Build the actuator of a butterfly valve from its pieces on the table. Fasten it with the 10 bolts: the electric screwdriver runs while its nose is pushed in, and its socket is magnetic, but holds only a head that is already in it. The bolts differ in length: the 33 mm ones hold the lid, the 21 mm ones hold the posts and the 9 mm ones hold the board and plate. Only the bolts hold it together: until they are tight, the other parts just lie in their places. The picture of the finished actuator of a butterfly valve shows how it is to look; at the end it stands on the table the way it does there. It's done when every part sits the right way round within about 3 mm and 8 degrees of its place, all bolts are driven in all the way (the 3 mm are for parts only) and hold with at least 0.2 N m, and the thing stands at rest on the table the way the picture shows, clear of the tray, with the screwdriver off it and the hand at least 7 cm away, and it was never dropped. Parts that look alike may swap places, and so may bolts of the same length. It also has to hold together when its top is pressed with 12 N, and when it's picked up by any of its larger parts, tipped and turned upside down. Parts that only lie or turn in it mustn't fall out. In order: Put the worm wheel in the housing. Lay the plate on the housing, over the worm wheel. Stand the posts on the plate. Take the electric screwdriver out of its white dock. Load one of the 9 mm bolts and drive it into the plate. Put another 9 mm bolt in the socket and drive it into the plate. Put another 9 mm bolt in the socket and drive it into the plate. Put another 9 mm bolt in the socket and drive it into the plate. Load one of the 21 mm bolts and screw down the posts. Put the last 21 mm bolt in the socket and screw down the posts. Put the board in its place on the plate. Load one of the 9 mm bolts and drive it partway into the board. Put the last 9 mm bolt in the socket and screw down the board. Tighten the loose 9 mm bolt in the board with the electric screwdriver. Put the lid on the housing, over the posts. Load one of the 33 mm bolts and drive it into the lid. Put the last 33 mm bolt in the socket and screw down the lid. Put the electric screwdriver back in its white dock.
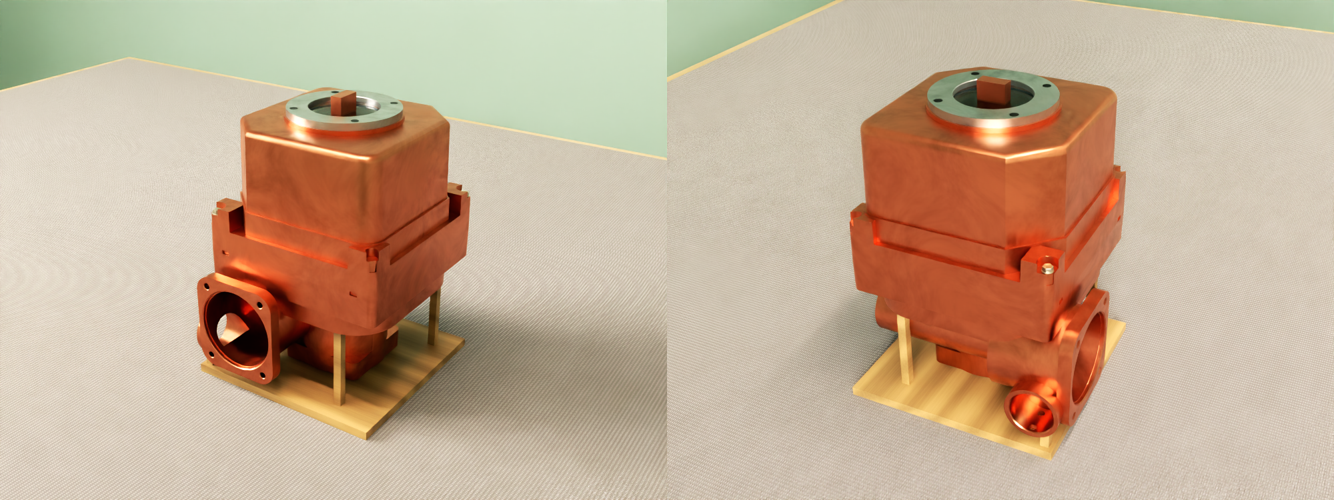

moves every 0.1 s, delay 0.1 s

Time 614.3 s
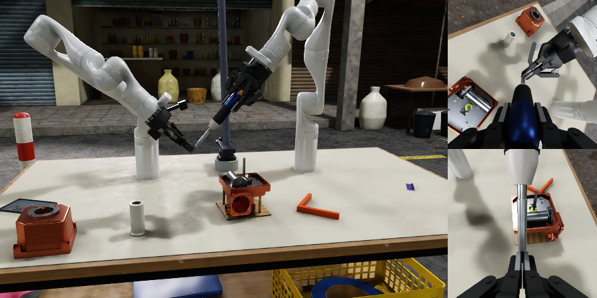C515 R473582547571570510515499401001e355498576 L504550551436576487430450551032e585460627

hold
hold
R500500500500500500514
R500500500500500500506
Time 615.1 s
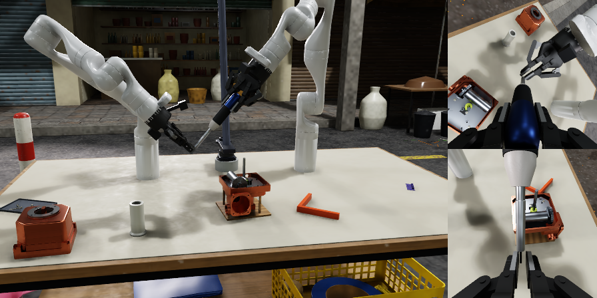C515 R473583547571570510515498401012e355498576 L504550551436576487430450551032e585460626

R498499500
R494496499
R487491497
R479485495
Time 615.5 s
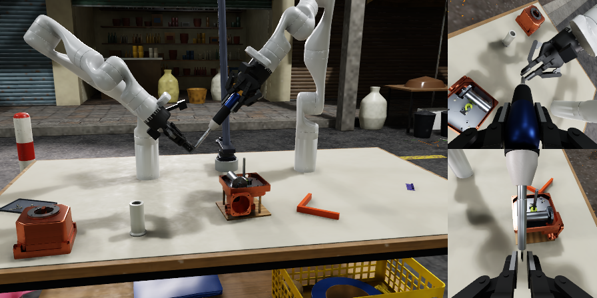C515 R471581547571570510515498401012e353498578 L504550551436576487430450551032e585460626

R473483491500500503500 L500499500500500500500
R470486485499500509500 L501499500500500498500
R469491480498500514500 L502498499501500495500
R468494477497500517500 L504497498502500490500
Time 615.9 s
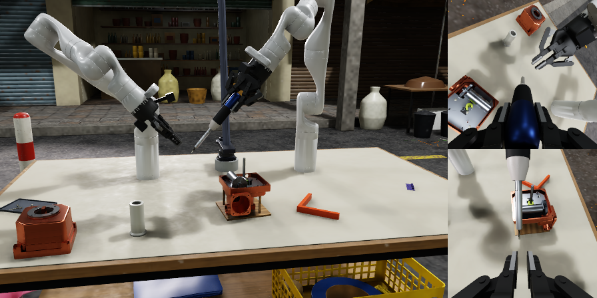C515 R460575542565575508514498401012e355492586 L504550551438578487429452551032e584460626

R469495476497499518500 L506496497503500486500
R471495477497499518500 L507494497503500482500
R472495478498500517500 L509493496503500480500
R474495479498500517500e525485495 L511491495503500478500
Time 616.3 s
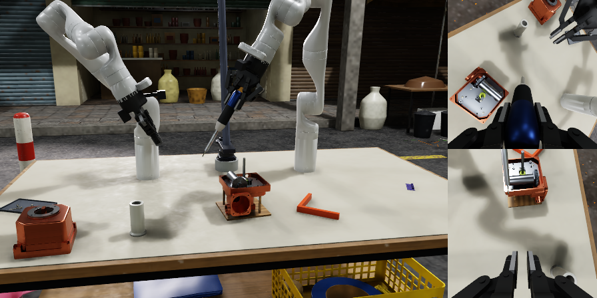C515 R448574534548588505515498401012e363484586 L506549550454588491421464550032e581461623

R474496480497500516500 L513491493504499478500
R475496480497500516500 L518486490503499480500
R475494479497500516500 L523481487502500481500
R476493480497500515500 L522490488502500485500
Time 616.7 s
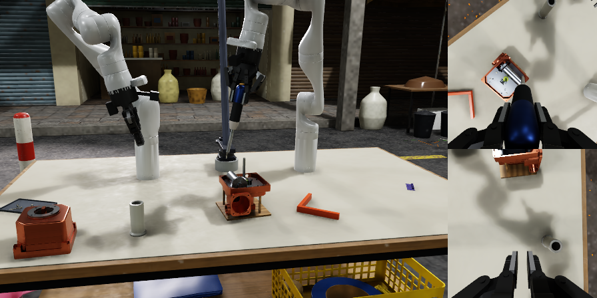C515 R437572526527596502515498401012e372479584 L511544548483598495413487548032e571465614

R476494481498500515500 L515512493501500490500
R480496484498500513500 L509529496501500494500
R487497489498500509500 L504533498
R492498494499500505500 L501528500
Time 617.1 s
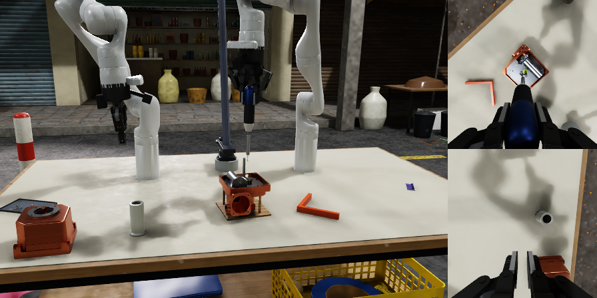C515 R428570518508600499516498401012e380477581 L518547544499600497412501548032e566468608

L501520500e497500502
R499500499 L501510500
L500503500
hold
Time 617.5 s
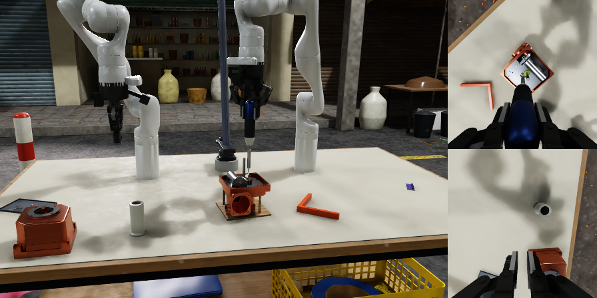C515 R426569516503600499516498401012e382476580 L519557544499600497412501548032e565468608

hold
hold
hold
hold
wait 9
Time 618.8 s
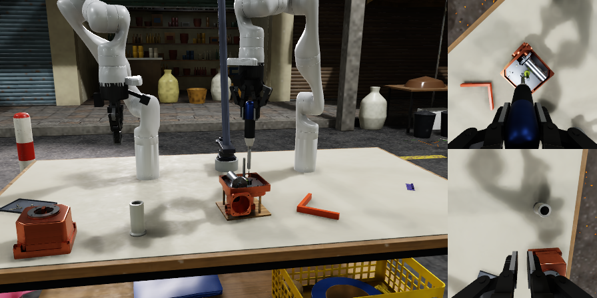C515 R426569516503600499516498401012e382476580 L518557544499600497412501548032e565468608

hold
hold
hold
hold
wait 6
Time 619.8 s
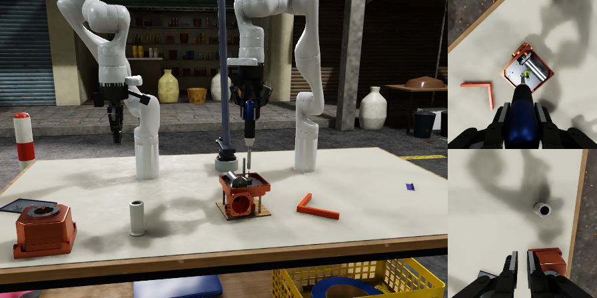C515 R426569516503600499516498401012e382476580 L519557544499600497412501548032e565468608

hold
hold
hold
hold
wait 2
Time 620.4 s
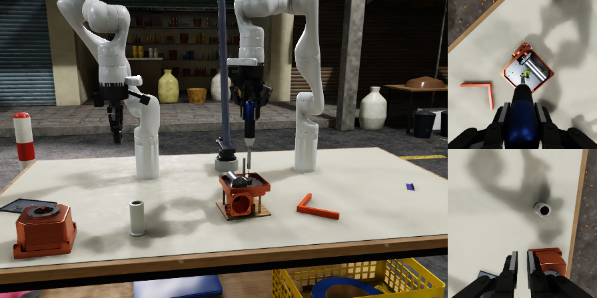C515 R426569516503600499516498401012e382476580 L519557544499600497412501548032e565468608

hold
hold
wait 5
L500501500
L501504499
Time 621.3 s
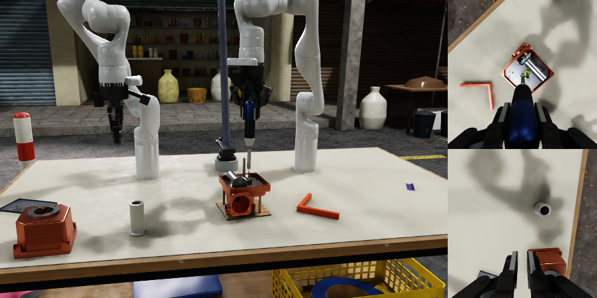C515 R426569516503600499516498401012e382476580 L518557544499600497412501548032e565468608

L501505499
L501505499
L500504499
L500505500
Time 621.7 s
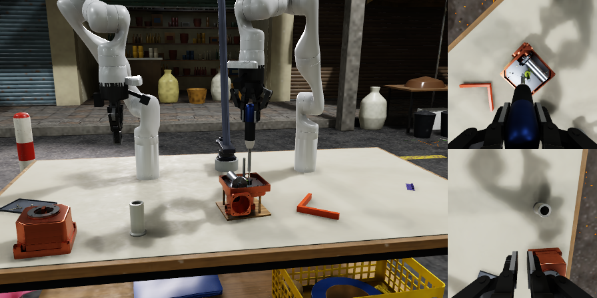C515 R426569516503600499516498401012e382476580 L519559543499600497412501548032e565469607

L500505500
L500505500
L500504500
L500504500
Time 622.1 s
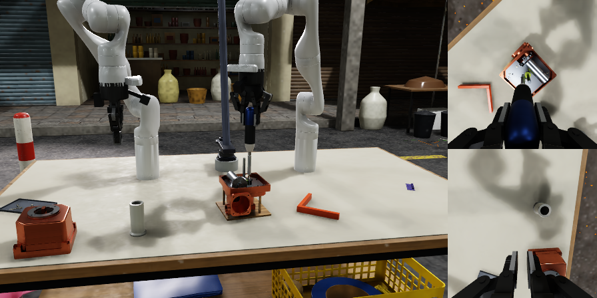C515 R426569516503600499516498401012e382476580 L519561543499600497412501548032e565469607

L500505500
L500505500
L500505500
L500505501
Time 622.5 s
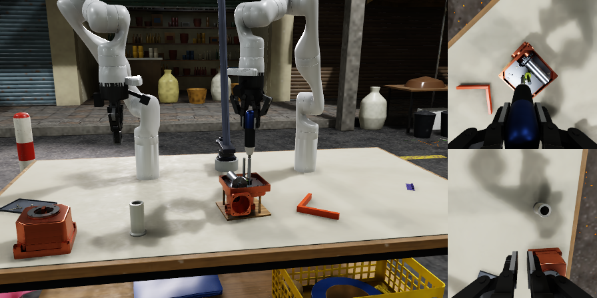C515 R426569516503600499516498401012e382476580 L519564543499600497412501548032e564469606

hold
L500499500
hold
hold
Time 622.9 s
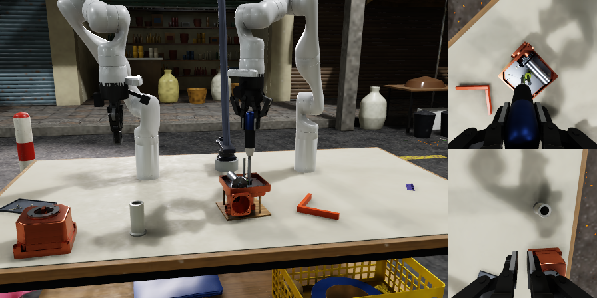C515 R426569516503600499516498401012e382476580 L519564543499600497412501548032e564469606

hold
hold
hold
hold
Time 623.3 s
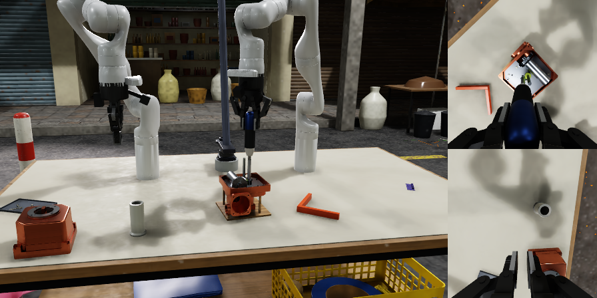C515 R426569516503600499516498401012e382476580 L519564543499600497412501548032e564469606

hold
hold
hold
hold
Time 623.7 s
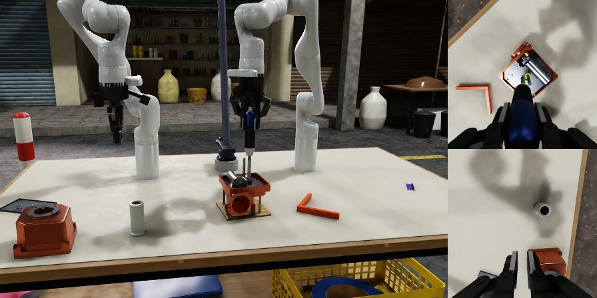C515 R426569516503600499516498401012e382476580 L519564543499600497412501548032e564469606

hold
hold
hold
hold
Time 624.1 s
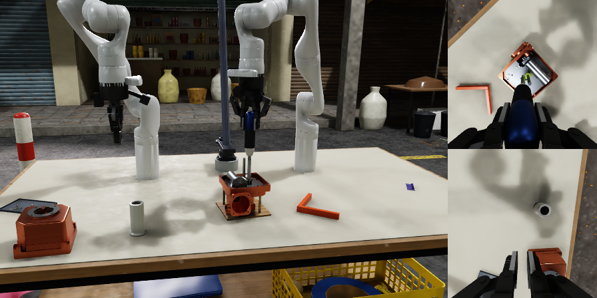C515 R426569516503600499516498401012e382476580 L519564543499600497412501548032e564469606

hold
hold
hold
hold
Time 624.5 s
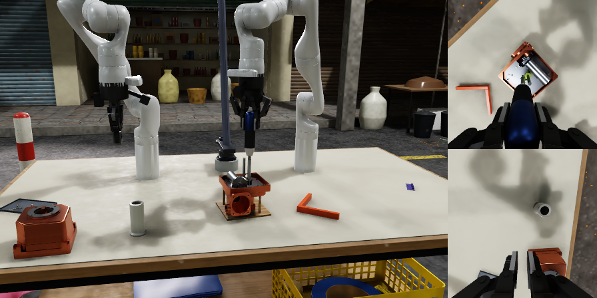C515 R426569516503600499516498401012e382476580 L519564543499600497412501548032e564469606

hold
hold
hold
hold
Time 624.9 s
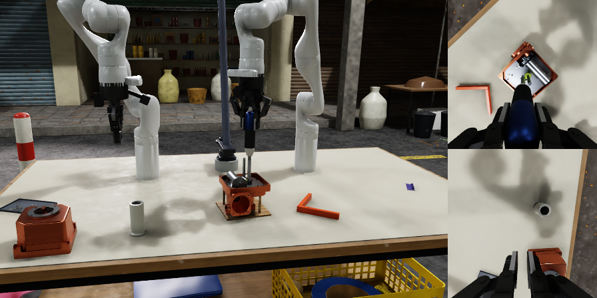C515 R426569516503600499516498401012e382476580 L519564543499600497412501548032e564469606

hold
hold
hold
hold
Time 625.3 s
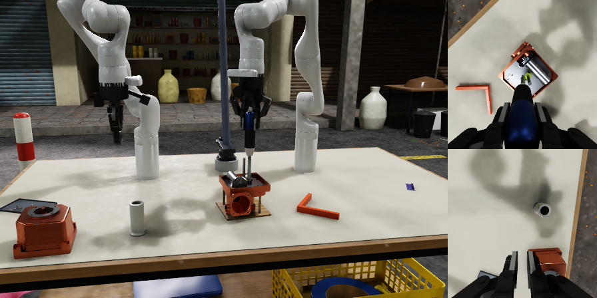C515 R426569516503600499516498401012e382476580 L519564543499600497412501548032e564469606

hold
hold
hold
hold
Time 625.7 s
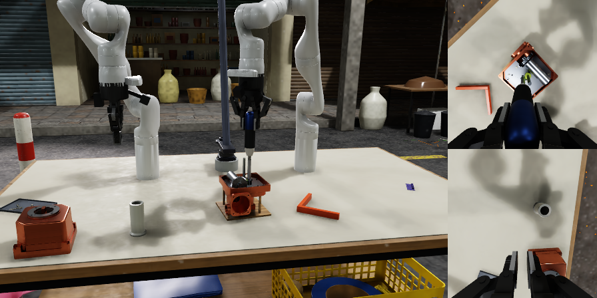C515 R426569516503600499516498401012e382476580 L519564543499600497412501548032e564469606

hold
hold
hold
hold
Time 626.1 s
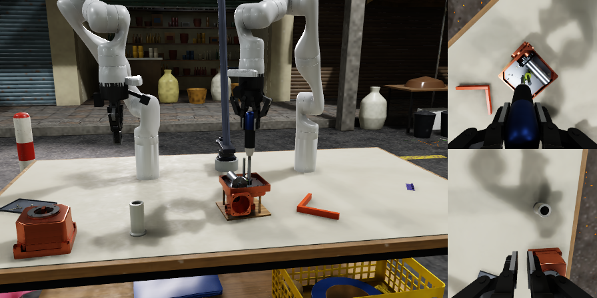C515 R426569516503600499516498401012e382476580 L519564543499600497412501548032e564469606

hold
hold
hold
hold
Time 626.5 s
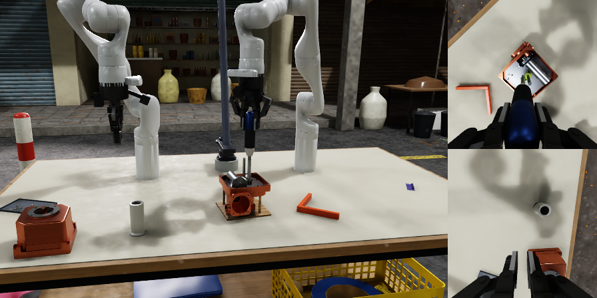C515 R426569516503600499516498401012e382476580 L519564543499600497412501548032e564469606

hold
hold
hold
hold
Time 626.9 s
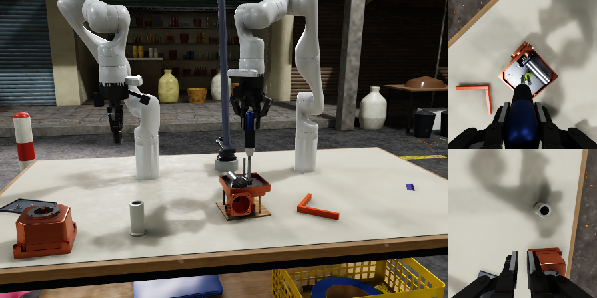C515 R426569516503600499516498401012e382476580 L519564543499600497412501548032e564469606

L500500500
L500502500
L500504500
L500505500
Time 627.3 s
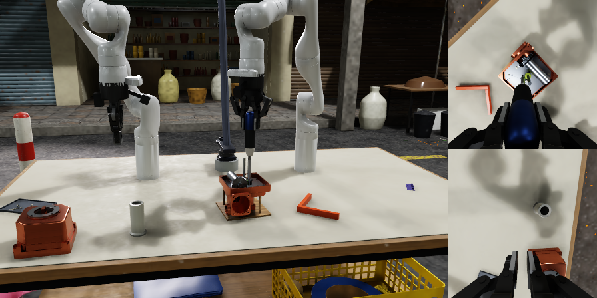C515 R426569516503600499516498401012e382476580 L519564543499600497412501548032e564469606

L500506500
hold
hold
hold
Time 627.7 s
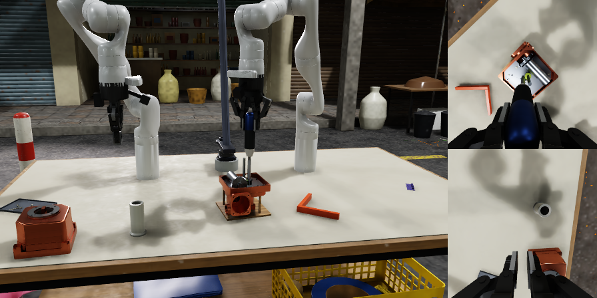C515 R426569516503600499516498401012e382476580 L519565543500600497412501548032e564469606

L500505500
hold
hold
hold
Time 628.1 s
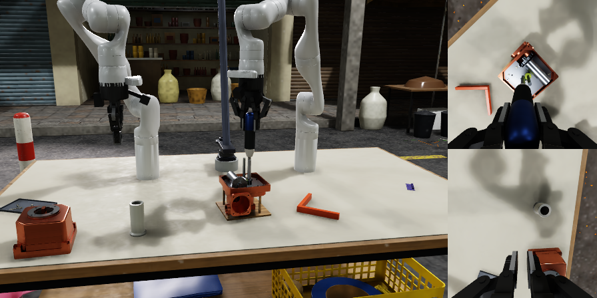C515 R426569516503600499516498401012e382476580 L519565543500600497412501548032e564469606

hold
L500505500
hold
hold
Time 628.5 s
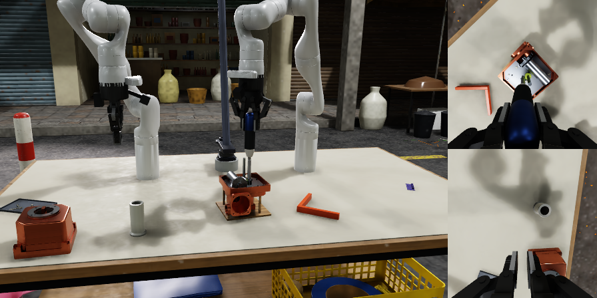C515 R426569516503600499516498401012e382476580 L519565543500600497412501548032e564469606

hold
hold
hold
hold
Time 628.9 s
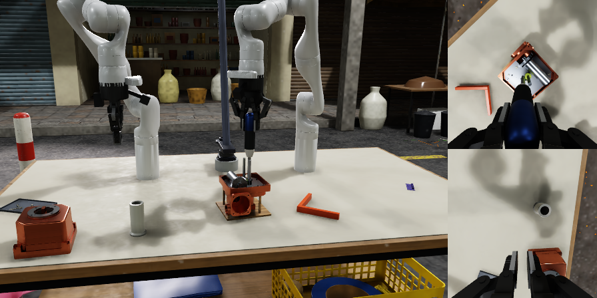C515 R426569516503600499516498401012e382476580 L519565543500600497412501548032e564469606

hold
hold
hold
hold
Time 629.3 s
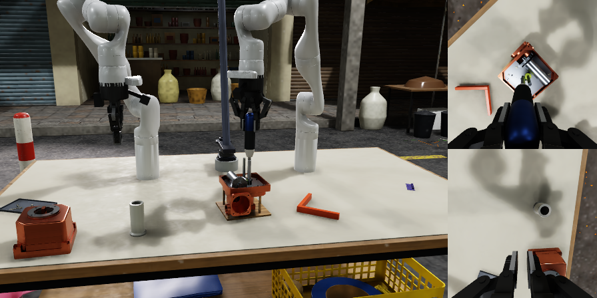C515 R426569516503600499516498401012e382476580 L519565543500600497412501548032e564469606

hold
hold
hold
L500504501
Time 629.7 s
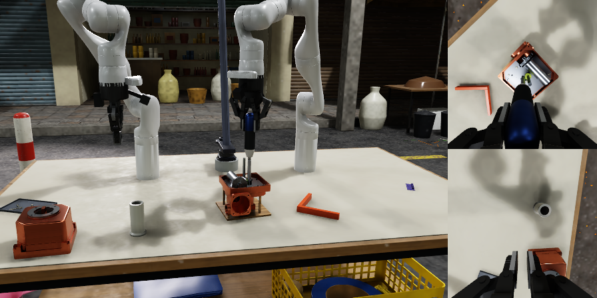C515 R426569516503600499516498401012e382476580 L519566543500600497412501548032e564469606

hold
hold
L500505500
L500505500500500500500
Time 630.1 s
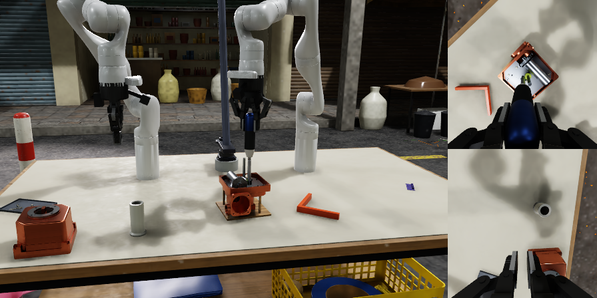C515 R426569516503600499516498401012e382476580 L519566543500600497412501548032e564469606

hold
hold
hold
hold
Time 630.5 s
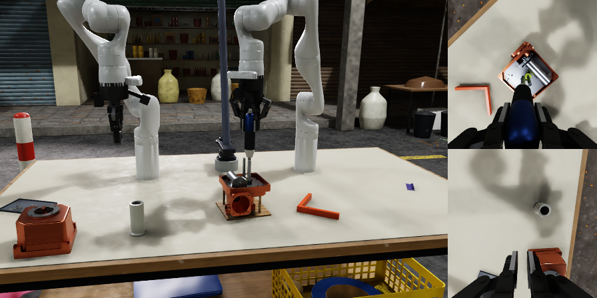C515 R426569516503600499516498401012e382476580 L519566543500600497412501548032e564469606

hold
hold
hold
hold
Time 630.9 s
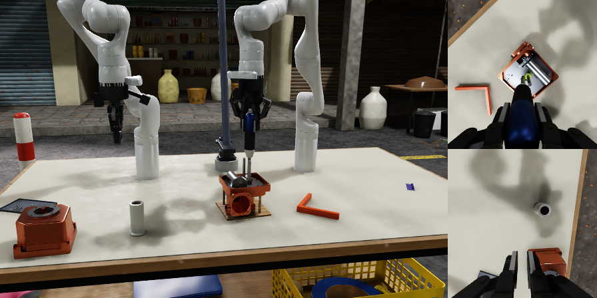C515 R426569516503600499516498401012e382476580 L519566543500600497412501548032e564469606

hold
hold
L500505501
hold
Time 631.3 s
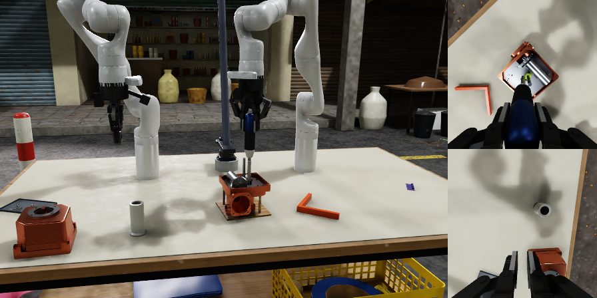C515 R426569516503600499516498401012e382476580 L519566543500600497412501548032e564469606

hold
hold
hold
hold
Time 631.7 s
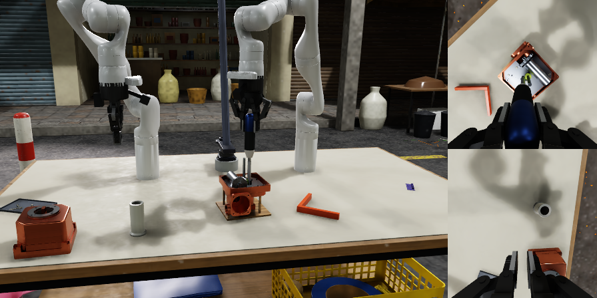C515 R426569516503600499516498401012e382476580 L519566543500600497412501548032e564469606

hold
hold
hold
L500504500
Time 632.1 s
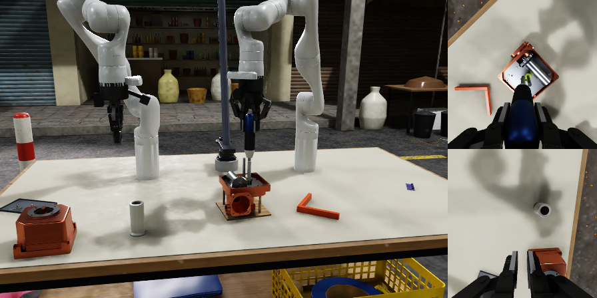C515 R426569516503600499516498401012e382476580 L519566543500600497412501548032e564469606

hold
hold
hold
L500505500
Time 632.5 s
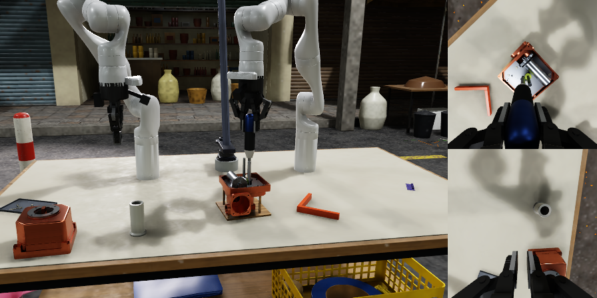C515 R426569516503600499516498401012e382476580 L519566543500600497412501548032e564469606

hold
hold
hold
hold
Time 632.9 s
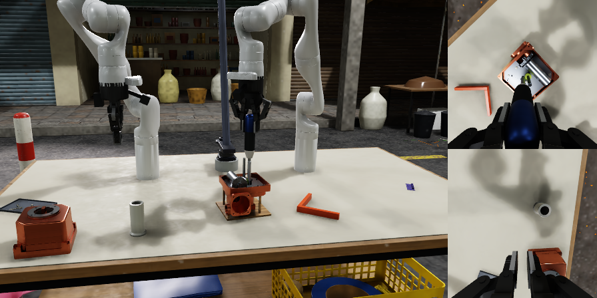C515 R426569516503600499516498401012e382476580 L519566543500600497412501548032e564469606

hold
hold
hold
hold
